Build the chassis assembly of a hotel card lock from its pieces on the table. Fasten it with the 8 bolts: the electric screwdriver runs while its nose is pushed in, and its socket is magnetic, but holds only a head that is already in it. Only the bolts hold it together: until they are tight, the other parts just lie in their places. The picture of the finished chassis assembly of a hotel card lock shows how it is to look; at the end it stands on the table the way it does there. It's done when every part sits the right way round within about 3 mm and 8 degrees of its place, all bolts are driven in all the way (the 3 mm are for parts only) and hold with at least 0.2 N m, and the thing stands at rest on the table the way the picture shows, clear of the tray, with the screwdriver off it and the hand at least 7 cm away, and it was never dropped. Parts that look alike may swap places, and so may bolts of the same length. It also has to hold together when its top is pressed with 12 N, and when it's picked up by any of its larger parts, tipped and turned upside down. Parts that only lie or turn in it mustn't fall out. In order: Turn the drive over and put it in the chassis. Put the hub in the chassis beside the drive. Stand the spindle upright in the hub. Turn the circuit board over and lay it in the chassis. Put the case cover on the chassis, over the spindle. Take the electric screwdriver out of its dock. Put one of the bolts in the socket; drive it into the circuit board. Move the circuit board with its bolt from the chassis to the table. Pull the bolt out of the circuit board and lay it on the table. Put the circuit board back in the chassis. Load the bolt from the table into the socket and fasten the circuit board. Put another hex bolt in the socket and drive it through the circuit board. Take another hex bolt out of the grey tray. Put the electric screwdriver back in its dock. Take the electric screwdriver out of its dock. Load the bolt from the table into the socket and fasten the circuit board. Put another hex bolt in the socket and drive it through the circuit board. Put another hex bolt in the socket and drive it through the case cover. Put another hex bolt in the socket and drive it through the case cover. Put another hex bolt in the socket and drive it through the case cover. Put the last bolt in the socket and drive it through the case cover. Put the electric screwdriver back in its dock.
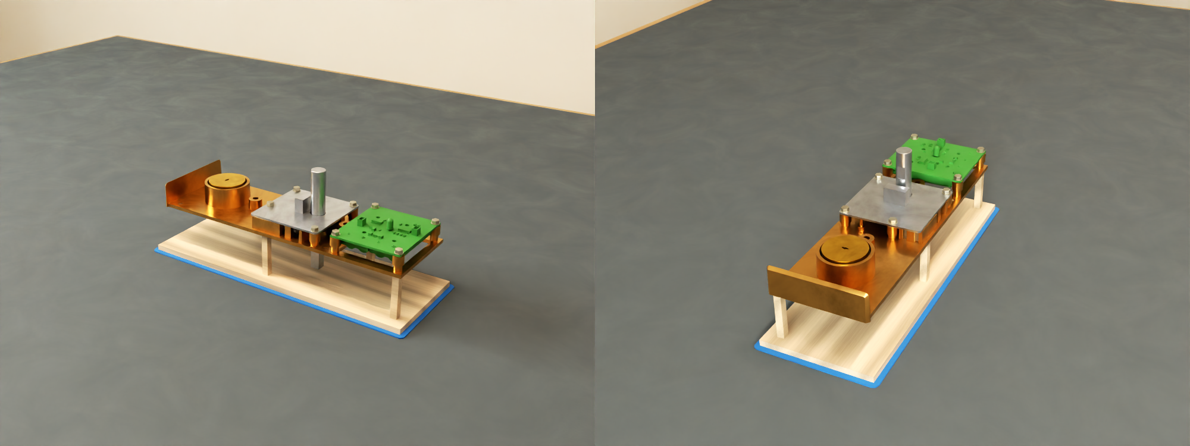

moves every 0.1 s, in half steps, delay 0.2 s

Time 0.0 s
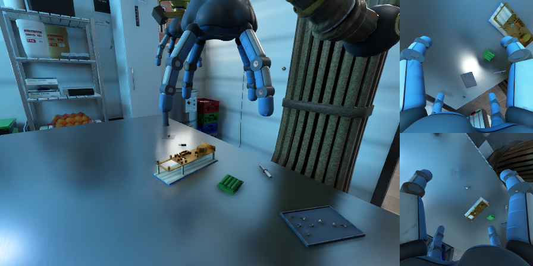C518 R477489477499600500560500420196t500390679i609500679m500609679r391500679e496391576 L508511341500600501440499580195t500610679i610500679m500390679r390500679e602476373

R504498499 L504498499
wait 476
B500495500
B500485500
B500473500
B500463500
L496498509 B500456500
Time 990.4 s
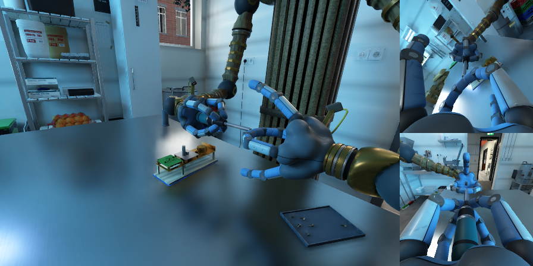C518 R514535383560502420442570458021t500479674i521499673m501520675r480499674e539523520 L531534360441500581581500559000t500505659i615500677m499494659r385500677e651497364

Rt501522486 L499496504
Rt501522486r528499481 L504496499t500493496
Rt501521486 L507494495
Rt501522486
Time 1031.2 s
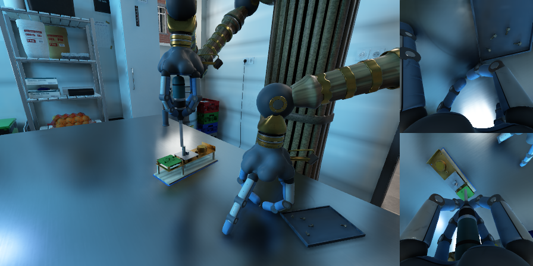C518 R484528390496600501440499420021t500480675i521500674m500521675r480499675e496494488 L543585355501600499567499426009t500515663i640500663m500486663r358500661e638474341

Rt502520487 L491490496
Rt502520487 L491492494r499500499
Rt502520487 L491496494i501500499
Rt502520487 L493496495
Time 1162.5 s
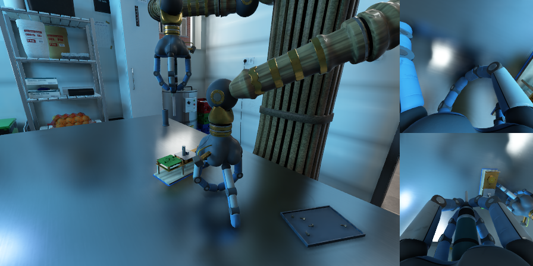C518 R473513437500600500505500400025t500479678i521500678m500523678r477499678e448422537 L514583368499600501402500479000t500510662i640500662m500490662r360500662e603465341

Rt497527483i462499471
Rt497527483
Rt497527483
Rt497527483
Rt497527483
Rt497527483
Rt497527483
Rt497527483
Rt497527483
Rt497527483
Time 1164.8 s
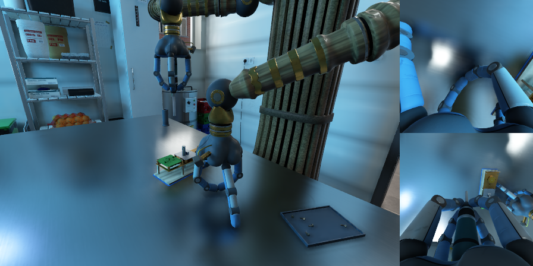C518 R473513437500600500505500400025t500479678i521500678m500523678r477500678e448422537 L514583368499600501402500479000t500510662i640500662m500490662r360500662e603465341

Rt497527483
Rt497527483
Rt497527483
Rt497527483
Rt497527483
Rt497527483i462500471
Rt497527483r541499470
Rt497527483
Rt497527483
Rt497527483
Rt497527483i462499471
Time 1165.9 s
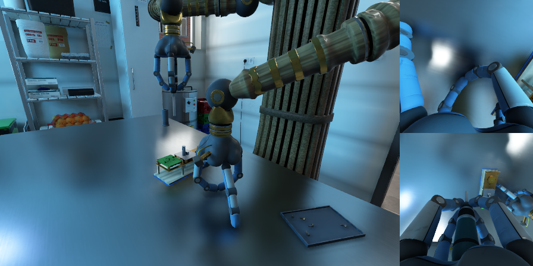C518 R473513437500600500505500400025t500479678i521500678m500523678r477499678e448422537 L514583368499600501402500479000t500510662i640500662m500490662r360500662e603465341

Rt497527483
Rt497527483
Rt497527483
Rt497527483
Rt497527483
Rt497527483
Rt497527483m500461471
Rt497527483
Rt497527483
Rt497527483
Rt497527483
Rt497527483
Rt497527483
Rt497527483r541500470
Rt497527483
Rt497527483
Rt497527483
Rt497527483
Rt497527483
Rt497527483
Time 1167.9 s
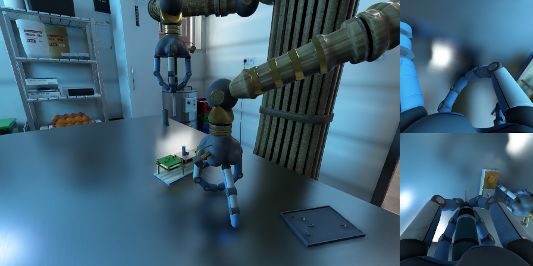C518 R473513437500600500505500400025t500479678i521500678m500523678r477500678e448422537 L514583368499600501402500479000t500510662i640500662m500490662r360500662e603465341

Rt497527483
Rt497527483
Rt497527483
Rt497527483
Rt497527483
Rt497527483
Rt497527483
Rt497527483
Rt497527483
Rt497527483
Rt497527483
Rt497527483
Rt497527483
Rt497527483
Rt497527483
Rt497527483
Rt497527483
Rt497527483
Rt497527483
Rt497527483
Rt497527483
Rt497527483
Rt497527483 L502494502
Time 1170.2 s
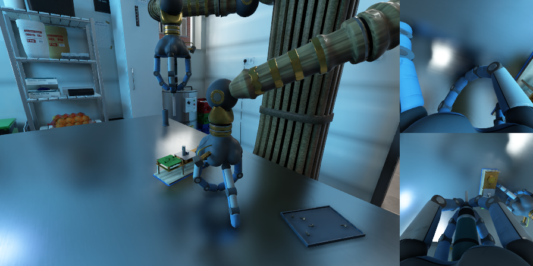C518 R473513437500600500505500400025t500479678i521500678m500523678r477500678e448422537 L514583368499600501402500479000t500510662i640500662m500490662r360500662e603465341

Rt497527483 L502488502
Rt497527483 L502482500
Rt497527483 L502478500
Rt497527483 L502478502
Rt497527483 L502482502
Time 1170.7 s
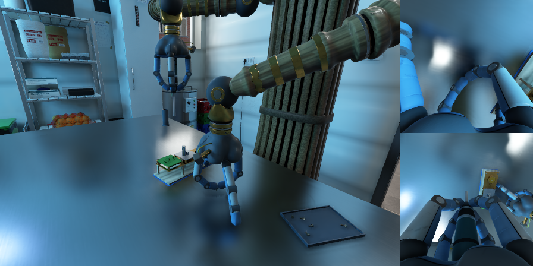C518 R473513437500600500505500400025t500479678i521500678m500523678r477500678e448422537 L514581368499600501402499479000t500510662i640500662m500490662r360500662e604464339

Rt497527483i462500472
Rt497527483 L500496500
Rt497527483
Rt497527483
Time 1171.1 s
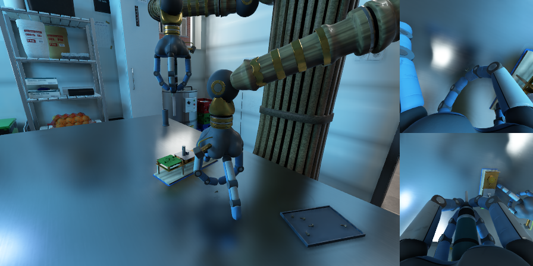C518 R473513437500600500505500400025t500479678i521500678m500523678r477500678e448422537 L515578368499600501402499479000t500510662i640500662m500490662r360500662e604463339

Rt497527483
Rt497527483
Rt497527483
Rt497527483 L502498502
Rt497527483
Rt497527483
Rt497527483
Rt497527483
Rt497527483
Rt497527483
Rt497527483
Rt497527483
Rt497527483
Rt497527483
Rt497527483
Rt497527483
Rt497527483
Rt497527483
Rt497527483
Rt497527483m499461471
Rt497527483
Rt497527483r541499469
Rt497527483
Rt497527483
Rt497527483i463499472
Rt497527483
Rt497527483
Rt497527482
Rt497527482
Rt497527483
Rt497527483
Rt497527482
Rt497527482
Rt497527482
Rt497527483
Rt497527483
Rt497527482
Rt497527482
Rt497527482
Rt497527482
Rt497527482
Rt497527482
Rt497527482
Rt497527482
Rt497527482
Rt497527482
Rt497527482
Rt497527482r541500469
Rt497527482
Rt497527482
Rt497527482
Rt497527482
Rt497527482
Rt497527482
Rt497527482
Rt497527482
Rt497527482
Rt497527482
Rt497527482
Rt497527482
Rt497527482
Rt497527482
Rt497527482
Rt497527482
Rt497527482
Rt497527482
Rt497527483m500460470
Rt496527483
Rt496527482
Rt496527482
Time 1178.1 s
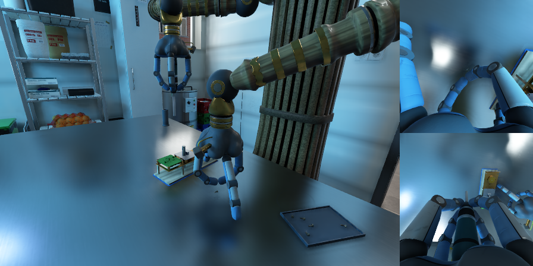C518 R473513437500600500505500400025t500479678i521500678m500523678r477499678e448422537 L514578368499600501402500479000t500510662i640500662m500490662r360500662e604463339

Rt496527482 L502494502
Rt496527482 L502488502
Rt496527482 L500480502
Rt496527483 L500470502
Rt496527483 L502464500
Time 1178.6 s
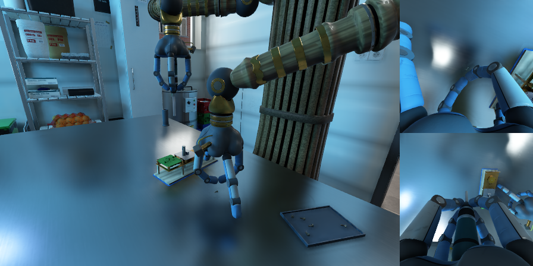C518 R473513437500600500505500400025t500479678i521500678m500523678r477499678e448422537 L514576369499600501402499479000t500510662i640500662m500490662r360500662e604462338

Rt496527482 L502462500
Rt496527482 L502470500e495480493
Rt496527482 L502478502
Rt496527483 L503488504
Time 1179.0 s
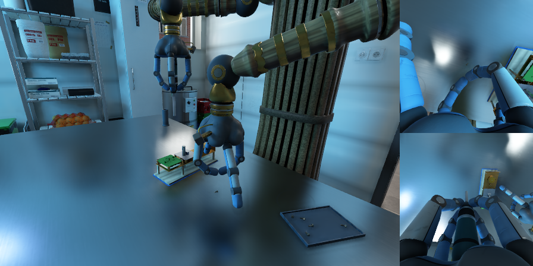C518 R473513437500600500505500400025t500479678i521500678m500523678r477499678e448421537 L514568368499600501402499478000t500510662i640500662m500490662r360500662e605457336

Rt496527483
Rt496527483
Rt496527482 L500498500
Rt496527482
Rt496527483
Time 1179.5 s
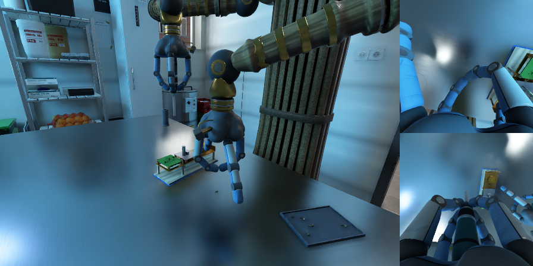C518 R473513437500600500505500400025t500479678i521500678m500523678r477499678e448421537 L515567368499600501402499479000t500510662i640500662m500490662r360500662e605456336

Rt496527483 L502498502
Rt496527483
Rt496527482
Rt496527482
Rt496527483
Rt496527483
Rt496527483
Rt496527483
Rt496527483
Rt496527483
Rt496527483 L502496502
Rt496527483 L502492500500498500500t500501500i503500498m500498500r498500499
Rt496527483 L502490500500492500500t500503500i505500496m500496500r495500496
Rt496527483 L500488502500484500500t500504501i505500496m500496501r495500496
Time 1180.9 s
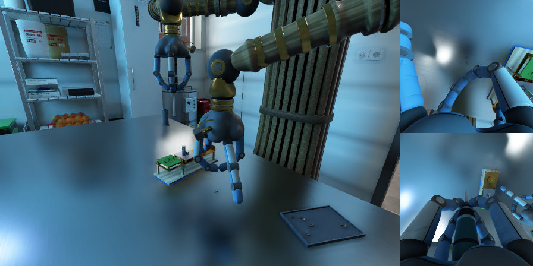C518 R473513437500600500505500400025t500479678i521500678m500523678r477499678e448421537 L514567368499600501402500478000t500510662i640500662m500490662r360500662e605456335

R502496500500502500500t496527483 L498490502500476500500
Rt496527483 L498492500500470500500
R504498501t496527483 L498496500498466500500
Rt496527483 L498498500498464500500
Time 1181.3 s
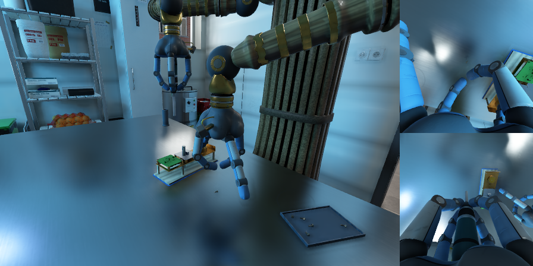C518 R473513437500600500504500400025t500479678i521500678m500523678r477500678e448422537 L514565368499600501407500464008t500514663i645500658m500487663r354500658e606457336

R502496502t496527483 L498498500500464500500
Rt496527483 L498498500500464500500
Rt496527483 L498500500500464500500
Rt496527483 L498500500500464500500
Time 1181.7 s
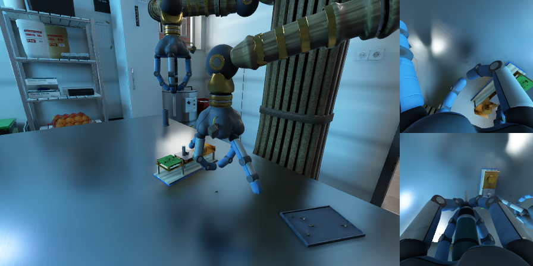C518 R473513437500600500504500400025t500479678i521500678m500523678r477499678e448422537 L513564368499600500420500440008t500514663i645500658m500486663r354500657e607461337

Rt496527483r542499469 L498498498498464500500
Rt496527483 L498498500498464500500
Rt496527483 L498498500500464500500e493512507
Rt496527482r541499469 L498500498500466500500
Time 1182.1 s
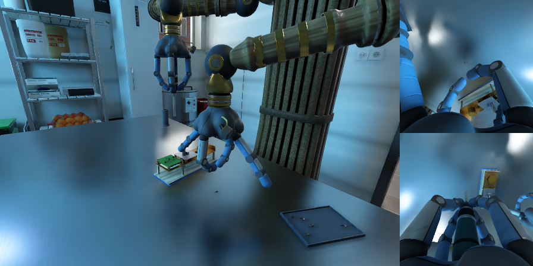C518 R473513437500600500504500400025t500479678i521500678m500523678r477499678e448422537 L512564368499600500440499420008t500514663i645500658m500486663r354500657e608465339

Rt496527482m499460470 L498500500500466500500
Rt496527482 L498498502500464500500
Rt496527482 L496498501498464500500
Rt496527482 L498498500498464500500
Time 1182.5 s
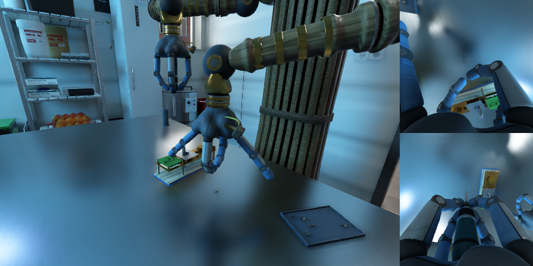C518 R473513437500600500504500400025t500479678i521500678m500523678r477499678e448422537 L512565368500600500464500407008t500514663i645500658m500486663r354500657e609468341

Rt496527482 L498498502500464500500
Rt496527482 L498498500500464500500
Rt496527482 L498502500500466500500
Rt496527482 L496506501500468500500
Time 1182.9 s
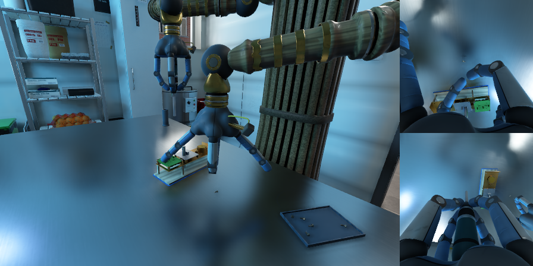C518 R473513437500600500504500400025t500479678i521500678m500523678r477499678e448422537 L511564368500600499492499400008t500514663i645500658m500486663r354500657e610472343

Rt496527482 L498516498498472500500
Rt496527482 L500532500498478500500e491518514
Rt496527482 L500546502500486500500
Rt496527482 L500556500500494500500
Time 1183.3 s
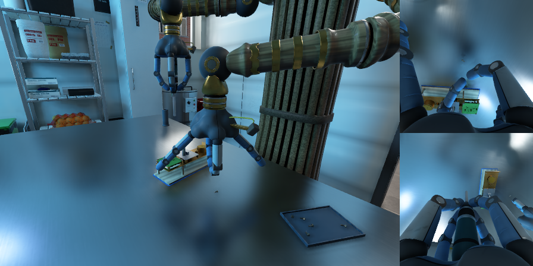C518 R473513437500600500504500400025t500479678i521500678m500523678r477499678e448422537 L510567368500600499515499401008t500514663i645500658m500486663r354500657e609477346

Rt496527482 L502554502
Rt496527482 L502544502498500502500
Rt496527482 L502530502
Rt496527482 L502518500
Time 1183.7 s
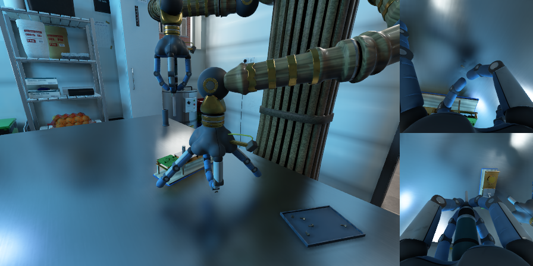C518 R473513437500600500504500400025t500479678i521500678m500523678r477499678e448422537 L509579368501600499520499402008t500514663i645500658m500486663r354500657e608481350

Rt496527482 L502508500
Rt496527482
Rt496527483i463499473 L502500502
Rt496527483
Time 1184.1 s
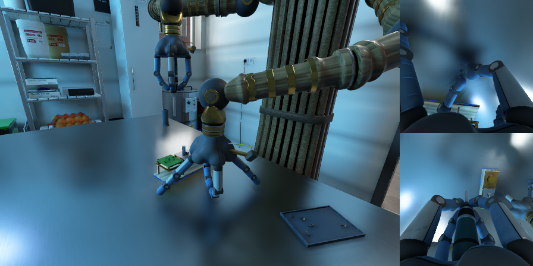C518 R473513437500600500504500400025t500479678i521500678m500523678r477499678e448422537 L509583368500600499520499402008t500514663i645500658m500486663r354500657e608483351

Rt496527482
Rt496527482
Rt496527482
Rt496527482
Rt496527482
Rt496527482
Rt496527482
Rt496527482
Rt496527482
Rt496527482
Rt496527482
Rt496527482
Rt496527482
Rt496527482
Rt496527482
Rt496527482
Rt496527483
Rt496527483
Rt496527482
Rt496527482
Rt496527482
Rt496527483
Rt496527483
Rt496527483
Rt496527483
Rt496527483
Rt496527483
Rt496527483
Rt496527483
Rt496527483
Rt496527483
Rt496527483 L506500501
Rt496527483 L509504502
Rt496527483 L509506502
Rt496527483 L506508501
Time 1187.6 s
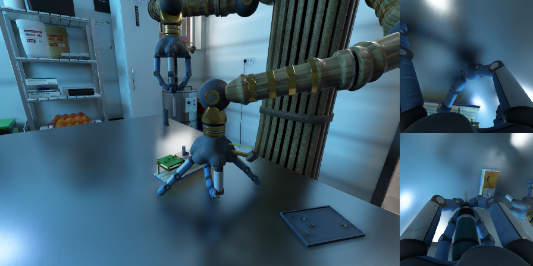C518 R473513437500600500504500400025t500479678i521500678m500523678r477499678e448422537 L510584368500600499520499402008t500514663i645500658m500486663r354500657e609483351

Rt496527483 L504506499
Rt496527483 L502504502
Rt496527483
Rt496527483 Lt500495500m500505500
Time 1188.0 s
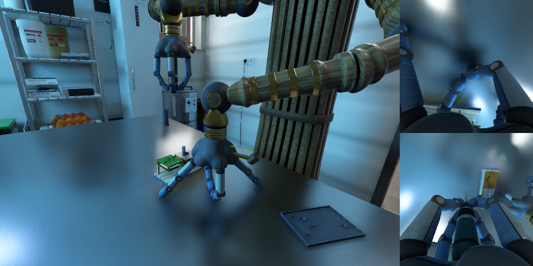C518 R473513437500600500504500400025t500479678i521500678m500523678r477499678e448422537 L511585368500600499520499402008t500514663i645500658m500486663r354500657e609483351

Rt496527483
Rt496527483 Lt500495500m500505500
Rt496527483 Lm500502500
Rt496527483 Lt500498499i499500501m500503498r502500502
Rt496527483 Lt500496497i493500506m500506496r506500505
Rt496527483 L502498500r507500506
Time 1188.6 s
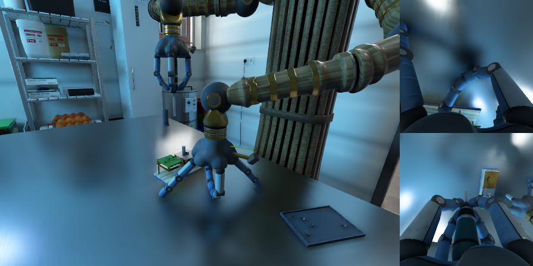C518 R473513437500600500504500400025t500479678i521500678m500523678r477499678e448422537 L511585368500600499520499402000t500508663i645500658m500491663r354500657e609484351

Rt496527483 L502494502i492500506r508500506
Rt496527483 L504490501i492500506r508500506
Rt496527483 L504490501i492500506r508500506
Rt496527483 L506490501i492500505r508500505
